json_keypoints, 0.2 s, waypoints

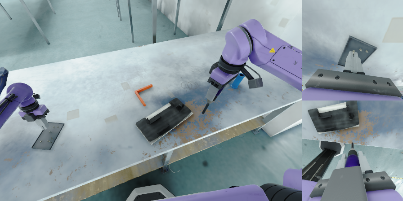R 422 -290 291, 1 0 -100, 50 -87 1, 37. L 524 495 40, -26 0 -97, 1 -100 0, 2. Base. Camera 125 -11 670, 61 -8 -78, -14 -99 0
{"right": {"points": [421.4, -289.8, 410.6, 407.8, -265.8, 290.4, 436.2, -315.0, 290.8]}, "left": {"points": [555.1, 495.5, 156.3, 524.3, 484.3, 40.3, 524.0, 506.6, 40.4]}, "base": [0.0, 0.0, 0.000]}

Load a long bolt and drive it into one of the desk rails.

{"right": {"points": [421.3, -289.6, 411.6, 416.7, -281.2, 291.5, 427.1, -299.1, 291.6]}, "left": {"points": [554.4, 495.9, 159.1, 523.5, 483.0, 43.2, 523.1, 508.3, 43.2]}}
